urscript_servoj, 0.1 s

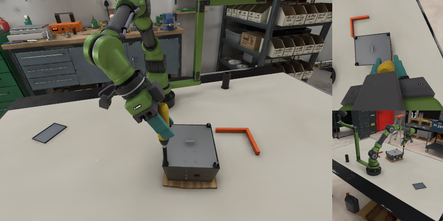R joints 23 31 5 74 -1 95 -132, 484 -61 222, 11 49 -86, 98 -21 1, 35. Camera 825 -128 505, -82 16 -56, 22 97 -4
servoj([0.4095, 0.5452, 0.0938, 1.2983, -0.0214, 1.6658, -2.3032])
rq_move(160)

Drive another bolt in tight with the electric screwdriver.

servoj([0.4092, 0.5439, 0.0929, 1.2874, -0.0311, 1.6816, -2.3022])
rq_move(255)
